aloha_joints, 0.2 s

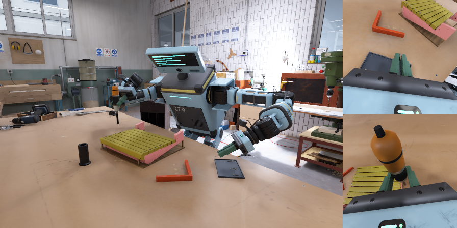R joints 108 36 -51 124 -140 99 58, 586 -147 980, 82 10 -57, 12 -99 0, 35. L joints 112 90 -89 97 -33 49 -75, 513 432 817, 47 -70 -53, -82 -58 5, 6. Torso joints 268. Base. Camera 1240 719 1153, -78 -59 -22, -60 80 0
[1.948, 1.572, -1.551, 1.693, -0.583, 0.857, -1.311, 0.06, 1.887, 0.620, -0.892, 2.170, -2.448, 1.719, 1.009, 0.31, 0.268, 0.000, 0.000, 0.000]

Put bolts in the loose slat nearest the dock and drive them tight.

[1.985, 1.572, -1.480, 1.853, -0.838, 0.801, -0.863, 0.00, 1.852, 0.759, -0.800, 2.256, -2.353, 1.703, 0.975, 0.00, 0.268, 0.000, 0.000, 0.000]
